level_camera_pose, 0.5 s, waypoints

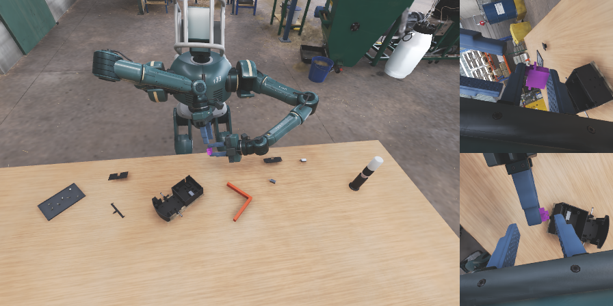R -49 655 643, 22 85 -47, -25 -42 -87, 48. L -33 700 621, -94 31 11, 23 85 -47, 29. Base. Camera 863, 5 75 65, 100 -6 0
R488664411522585453475458413048 L492675405406531511523585453029 B500500500

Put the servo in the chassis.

R490672406522585453475458413046 L492675405406531511522585453024
